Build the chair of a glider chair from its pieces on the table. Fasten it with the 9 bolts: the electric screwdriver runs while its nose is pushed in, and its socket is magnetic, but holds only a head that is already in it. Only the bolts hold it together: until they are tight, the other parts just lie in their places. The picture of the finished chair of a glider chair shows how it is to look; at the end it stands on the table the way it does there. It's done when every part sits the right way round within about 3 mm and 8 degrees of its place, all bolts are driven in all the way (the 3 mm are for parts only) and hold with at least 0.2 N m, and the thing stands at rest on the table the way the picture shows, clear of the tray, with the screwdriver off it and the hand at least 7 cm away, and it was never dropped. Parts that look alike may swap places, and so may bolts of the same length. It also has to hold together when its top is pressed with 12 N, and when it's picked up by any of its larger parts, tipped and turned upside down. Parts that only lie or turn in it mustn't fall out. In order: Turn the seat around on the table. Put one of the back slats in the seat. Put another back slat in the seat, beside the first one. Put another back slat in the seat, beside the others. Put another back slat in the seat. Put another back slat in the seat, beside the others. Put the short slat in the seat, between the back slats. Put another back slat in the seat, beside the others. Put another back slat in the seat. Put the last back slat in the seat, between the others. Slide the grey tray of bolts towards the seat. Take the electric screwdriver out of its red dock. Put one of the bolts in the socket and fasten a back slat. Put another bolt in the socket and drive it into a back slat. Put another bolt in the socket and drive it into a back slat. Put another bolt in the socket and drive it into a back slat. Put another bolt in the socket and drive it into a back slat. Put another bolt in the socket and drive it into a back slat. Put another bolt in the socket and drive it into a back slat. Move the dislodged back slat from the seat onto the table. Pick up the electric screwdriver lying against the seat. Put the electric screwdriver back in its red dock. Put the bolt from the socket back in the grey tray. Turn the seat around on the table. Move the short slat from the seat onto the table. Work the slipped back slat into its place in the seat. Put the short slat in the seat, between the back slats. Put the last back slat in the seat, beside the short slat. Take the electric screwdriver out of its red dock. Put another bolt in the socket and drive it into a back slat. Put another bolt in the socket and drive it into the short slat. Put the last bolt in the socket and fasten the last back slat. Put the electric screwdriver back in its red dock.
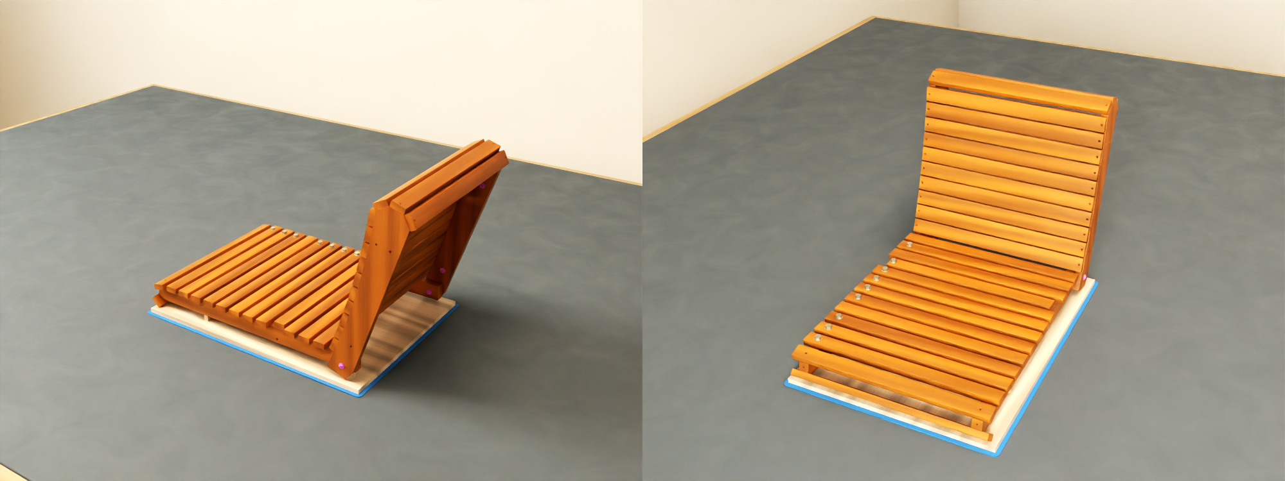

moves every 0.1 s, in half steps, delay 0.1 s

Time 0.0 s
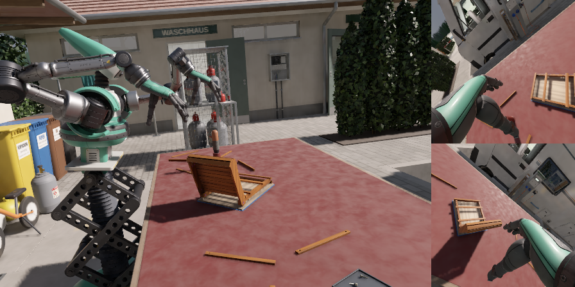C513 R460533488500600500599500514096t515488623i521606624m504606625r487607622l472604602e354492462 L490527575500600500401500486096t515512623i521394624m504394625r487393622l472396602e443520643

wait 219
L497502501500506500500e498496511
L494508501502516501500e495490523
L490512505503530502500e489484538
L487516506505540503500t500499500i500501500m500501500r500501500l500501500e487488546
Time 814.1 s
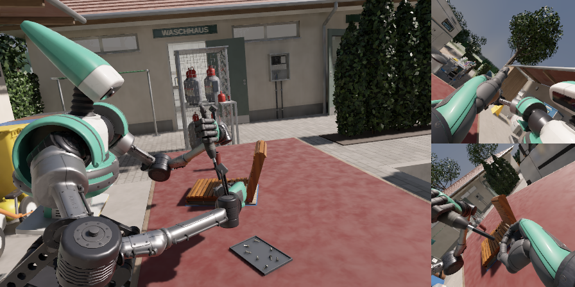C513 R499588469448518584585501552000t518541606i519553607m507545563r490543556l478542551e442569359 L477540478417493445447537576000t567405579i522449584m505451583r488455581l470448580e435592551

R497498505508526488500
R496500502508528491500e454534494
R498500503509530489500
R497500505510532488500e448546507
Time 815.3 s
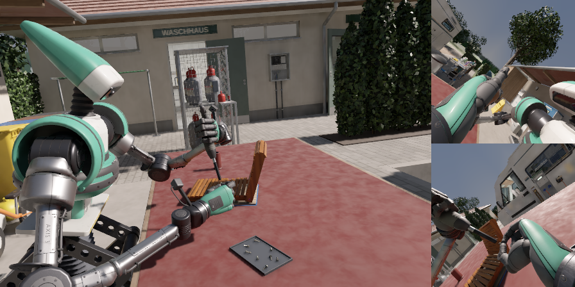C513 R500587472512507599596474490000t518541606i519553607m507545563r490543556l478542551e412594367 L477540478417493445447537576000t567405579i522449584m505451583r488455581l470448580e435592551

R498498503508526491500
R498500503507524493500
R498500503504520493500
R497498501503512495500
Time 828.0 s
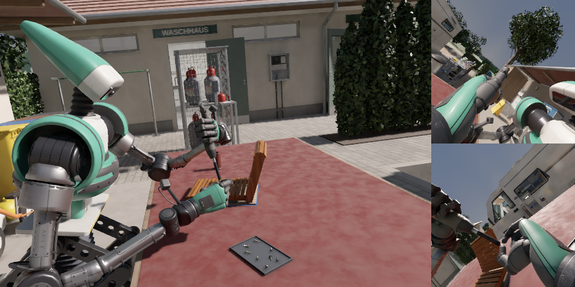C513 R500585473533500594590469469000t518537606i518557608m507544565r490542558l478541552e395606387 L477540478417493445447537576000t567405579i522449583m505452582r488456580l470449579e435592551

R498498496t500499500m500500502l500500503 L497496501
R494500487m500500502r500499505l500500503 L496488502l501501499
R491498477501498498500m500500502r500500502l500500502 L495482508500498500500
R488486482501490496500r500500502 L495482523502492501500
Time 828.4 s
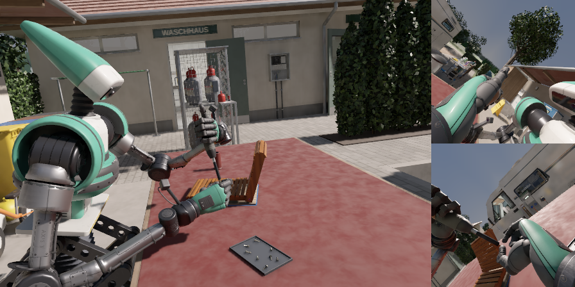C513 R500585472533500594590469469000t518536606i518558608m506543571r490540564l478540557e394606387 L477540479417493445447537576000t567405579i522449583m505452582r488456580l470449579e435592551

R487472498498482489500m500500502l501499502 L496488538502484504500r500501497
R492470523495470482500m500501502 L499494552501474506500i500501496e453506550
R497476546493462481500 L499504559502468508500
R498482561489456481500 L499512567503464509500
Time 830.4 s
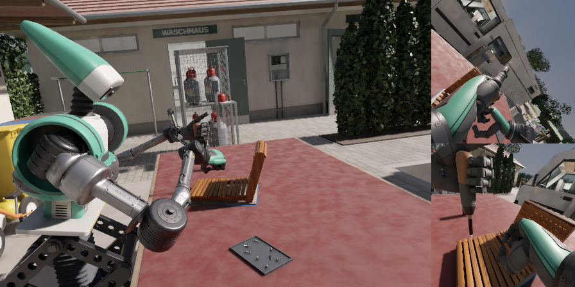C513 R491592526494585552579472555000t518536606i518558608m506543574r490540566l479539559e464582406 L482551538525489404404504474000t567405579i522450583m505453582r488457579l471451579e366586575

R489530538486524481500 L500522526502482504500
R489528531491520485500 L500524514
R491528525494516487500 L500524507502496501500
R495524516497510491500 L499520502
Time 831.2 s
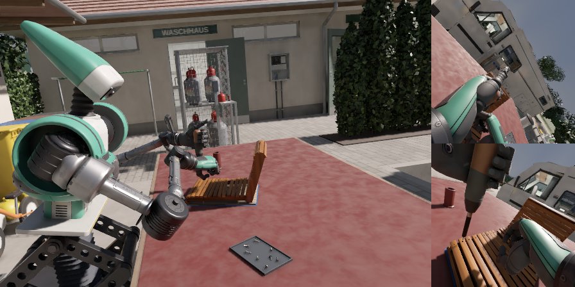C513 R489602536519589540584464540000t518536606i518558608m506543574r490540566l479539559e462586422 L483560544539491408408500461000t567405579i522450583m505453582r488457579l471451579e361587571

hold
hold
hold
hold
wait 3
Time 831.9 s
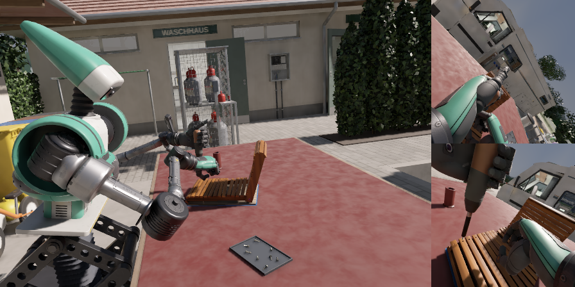C513 R489602536519589540584464540000t518536606i518558608m506543574r490540566l479539559e462586422 L483560544538492408408500462000t567405579i522450583m505453582r488457579l471451579e360587572

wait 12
Lm500501496
hold
hold
hold
Ll500501499
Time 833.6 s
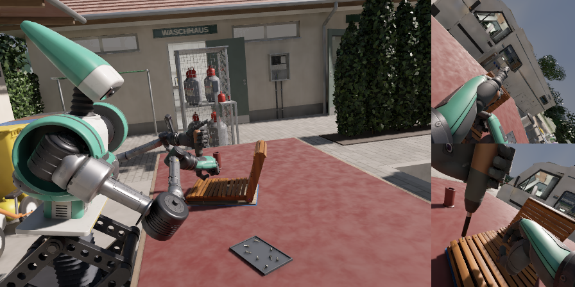C513 R489602536519589540584464540000t518536606i518558608m506543574r490540566l479539559e462586422 L483560544538492408408500462000t567405579i522450583m505453582r488457579l471451579e361587572

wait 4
L498500499
L497504498502500497500
L497506498503500495500
L497506498
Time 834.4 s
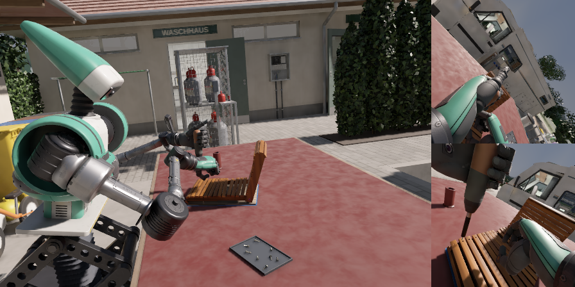C513 R489602536519589540584464540000t518536606i518558608m506543574r490540566l479539559e462586422 L483560544538492408408501462000t567405579i522450583m505453582r488457579l471451579e360587571

L498504499i500501496
L498504499
L500502500
L500504500
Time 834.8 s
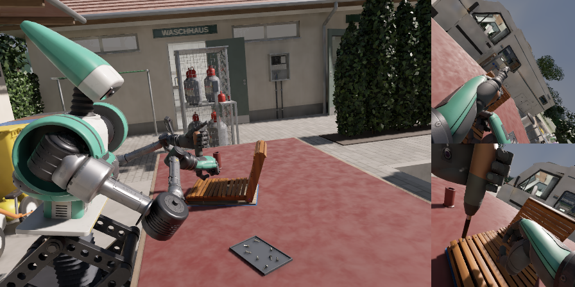C513 R489602536519589540584464540000t518536606i518558608m506543574r490540566l479539559e462586422 L482562543538492408408503462000t567405579i522450583m505453581r488457579l471451579e360589569

L500504500
L498504499
L498504499
hold
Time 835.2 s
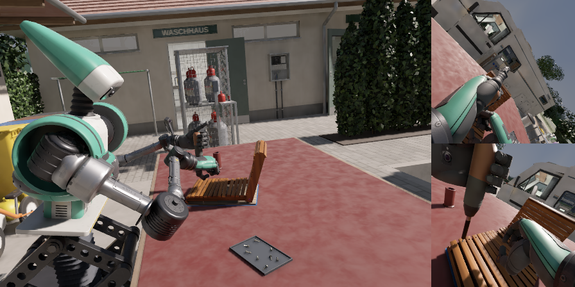C513 R489602536519589540584464540000t518536606i518558608m506543574r490540566l479539559e462586422 L482562543538492408408503462000t567405579i522450583m505453582r488457579l471451579e360589569

hold
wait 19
L502498501
L502494501
L502494501
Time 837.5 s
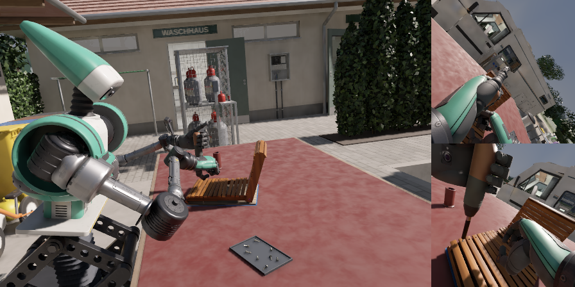C513 R489602536519589540584464540000t518536606i518558608m506543574r490540566l479539559e462586422 L482562543538493408408503462000t567405579i522451583m505453581r488457579l471451579e360589569

hold
hold
L498500499
L498502499
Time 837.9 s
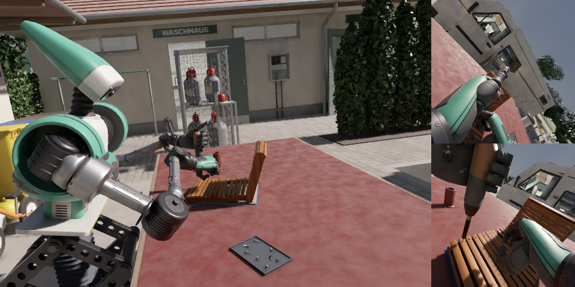C513 R489602536519589540584464540000t518536606i518558608m506543574r490540566l479539559e462586422 L483562543538492408408503462000t567405579i522451583m505453581r488457579l471451579e361589569

L500504500
L500504500
L500506500
hold
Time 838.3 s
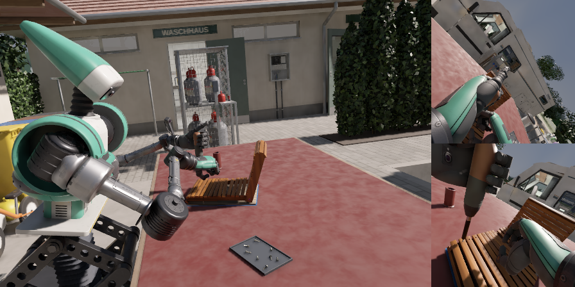C513 R489602536519589540584464540000t518536606i518558608m506543574r490540566l479539559e462586422 L483563543538492408408503462000t567405579i522451583m505453581r488457579l471451579e361589569

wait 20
L499498502
L499494502
L502494501
hold
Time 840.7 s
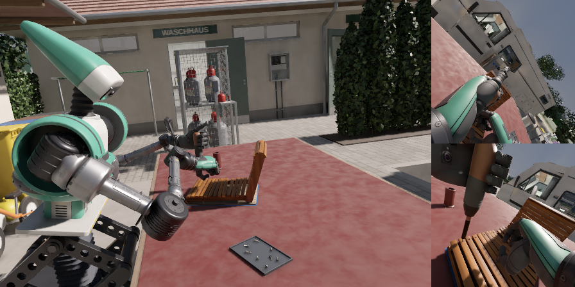C513 R489602536519589540584464540000t518536606i518558608m506543574r490540566l479539559e462586422 L483562543538493408408503462000t567405579i522451583m505453581r488457579l471451579e360589569

hold
L498500499
hold
L500504500
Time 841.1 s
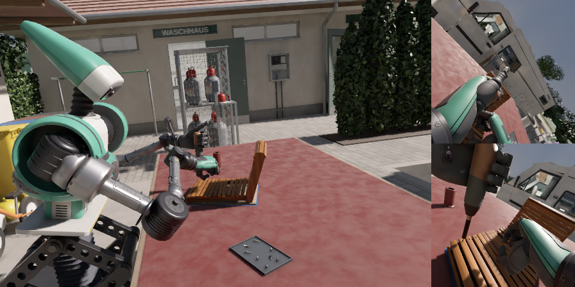C513 R489602536519589540584464540000t518536606i518558608m506543574r490540566l479539559e462586422 L483562544538492408408503462000t567405579i522451583m505453581r488458579l471451579e361589569

L500504500
L500504500
L498502499
hold
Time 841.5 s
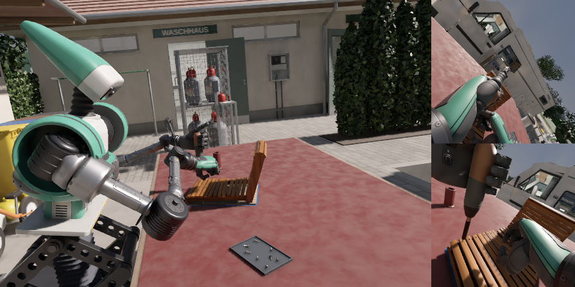C513 R489602536519589540584464540000t518536606i518558608m506543574r490540566l479539559e462586422 L483563544538492408408503461000t567405579i522451583m505453581r488458579l471451579e361590569

Ll500501498
hold
hold
hold
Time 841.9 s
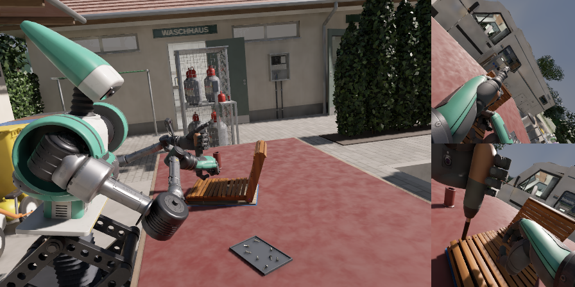C513 R489602536519589540584464540000t518536606i518558608m506543574r490540566l479539559e462586422 L483563544538492408408503461000t567405579i522451583m505453581r488458579l471452578e361590568

Lr500501497
hold
hold
Lr500501496
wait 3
Li500501496
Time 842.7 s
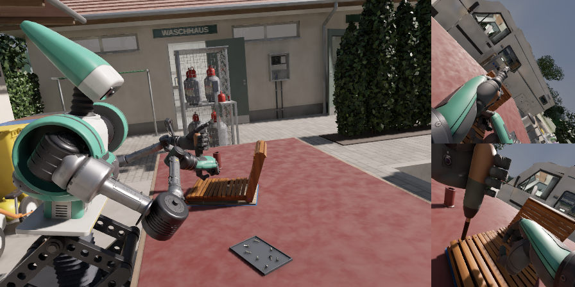C513 R489602536519589540584464540000t518536606i518558608m506543574r490540566l479539559e462586422 L483563544538492408408503462000t567405579i522451583m505454581r489458578l471452578e361590568

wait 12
L500500500
hold
L500500500
L500500500
L500502500e499496504
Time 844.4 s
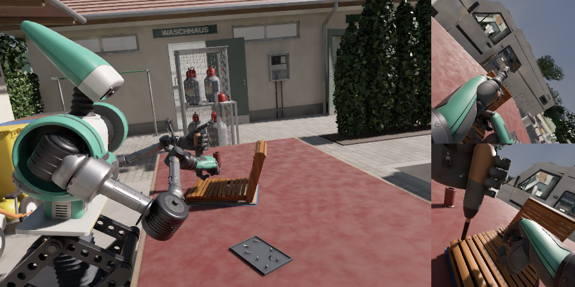C513 R489602536519589540584464540000t518536606i518558608m506543574r490540566l479539559e462586422 L483564544538492408408503462000t567405579i522451582m505454581r489459578l471452578e361590568

L500504500
L500504500
L500504500
L500506500
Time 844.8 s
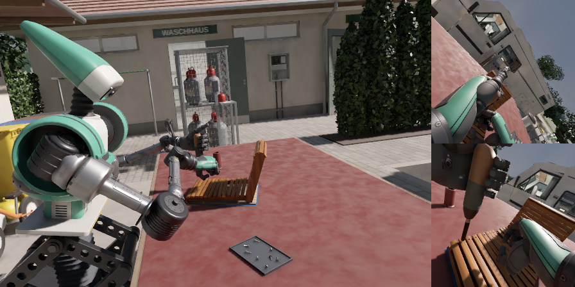C513 R489602536519589540584464540000t518536606i518558608m506543574r490540566l479539559e462586422 L483564544538492408408503462000t567405579i522451582m505454581r489459578l471452578e361590569

hold
Lm500501496
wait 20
L499502502
L499498502
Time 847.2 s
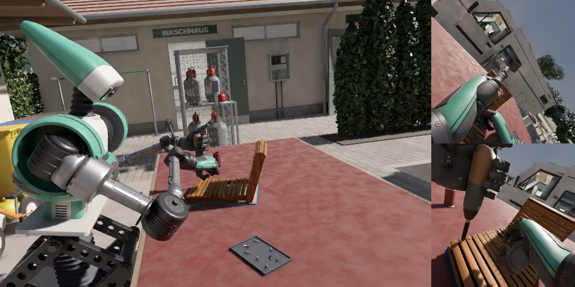C513 R489602536519589540584464540000t518536606i518558608m506543574r490540566l479539559e462586422 L483564543538493408408503462000t567405579i522451582m505454581r489459578l471452578e361590569

L501492503
L502492501500498500500
L503494502500496500500
Ll500501499
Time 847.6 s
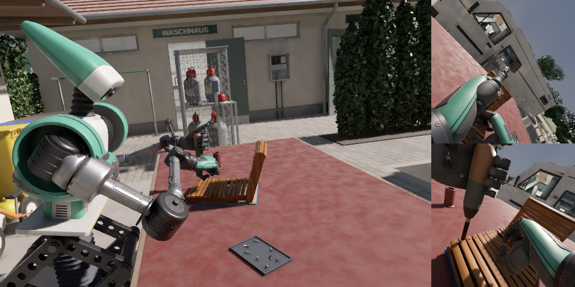C513 R489602536519589540584464540000t518536606i518558608m506543574r490540566l479539559e462586422 L483564544539492408408503461000t567405579i522451582m505454581r489459578l471452578e361590569

L500500500
L498502499
L498504499
L498504499
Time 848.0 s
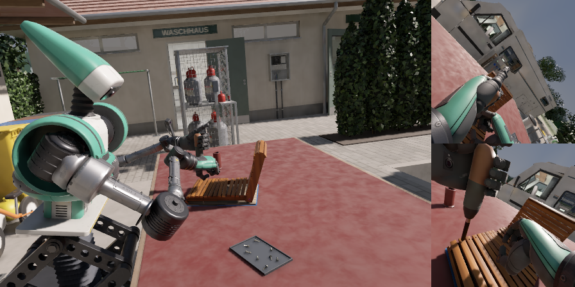C513 R489602536519589540584464540000t518536606i518558608m506543574r490540566l479539559e462586422 L483564544540492409408503460000t567405579i522451582m505454581r489459578l471452578e360590569

L500504500
L500506500
hold
hold
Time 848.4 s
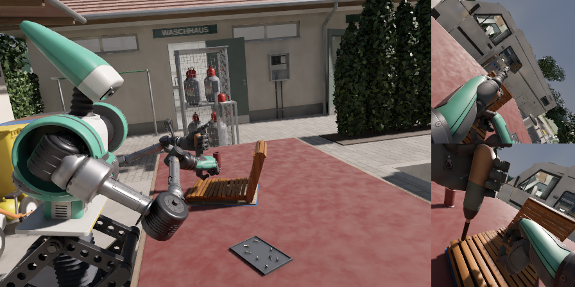C513 R489602536519589540584464540000t518536606i518558608m506543574r490540566l479539559e462586422 L483564544540493409408503460000t567405579i522451582m505454581r489459578l471452578e360590569

L500502500500498500500
hold
hold
hold
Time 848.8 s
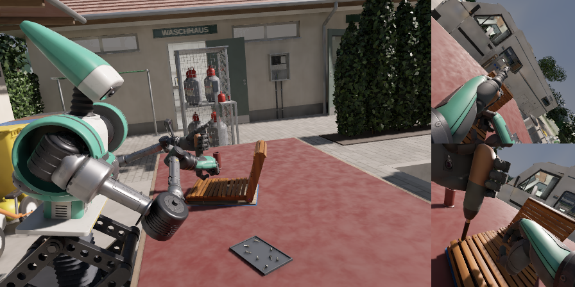C513 R489602536519589540584464540000t518536606i518558608m506543574r490540566l479539559e462586422 L483564544540493409409503459000t567405579i522451582m505454581r489459578l471452578e360590568

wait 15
L501500503
L501496503
L499492502500502500500
L498492499500506500500
L498494499500508500500
